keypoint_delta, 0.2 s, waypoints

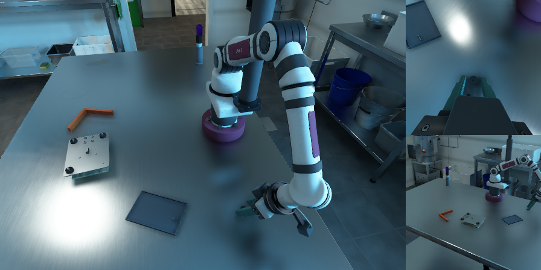R 120 563 310, -31 88 35, 75 0 66, 36. Camera 588, 0 68 73, 100 0 0

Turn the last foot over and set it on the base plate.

R500508501
